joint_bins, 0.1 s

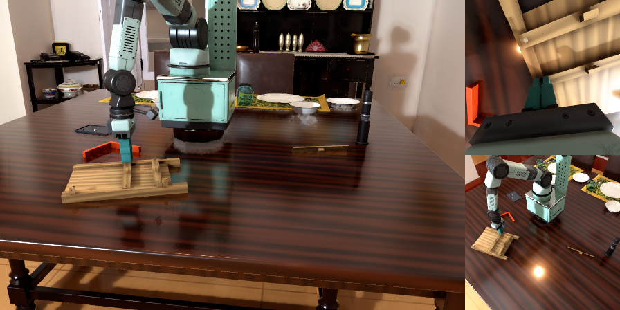R joints 8 53 -8 116 34 14 31, 396 -132 39, 0 2 -100, 98 22 0, 6. Camera 1436 313 429, -94 -12 -33, -13 99 1

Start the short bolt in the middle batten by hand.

122 129 121 128 143 130 151 9
